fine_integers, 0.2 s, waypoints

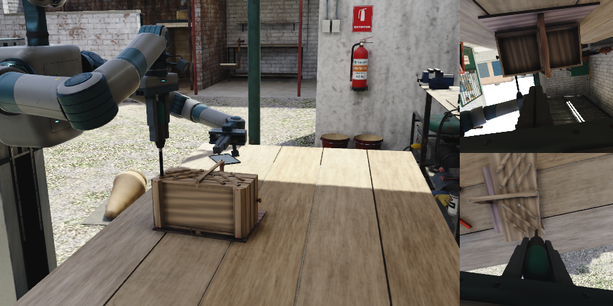R 477 -113 1038, 0 0 -100, -34 -94 0, 32. L 574 136 936, -1 -100 -7, 100 -1 0, 2. Base. Camera 962 -1292 1329, -23 94 -26, 97 23 -2
47744,-11298,103770,-30908,5496,26,3234,57442,13576,93640,12698,12598,-11832,159,0,0,0

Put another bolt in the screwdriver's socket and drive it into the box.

47755,-11310,104788,-30901,5489,8,2250,57464,13581,93623,12702,12590,-11809,18,3,-6,-3
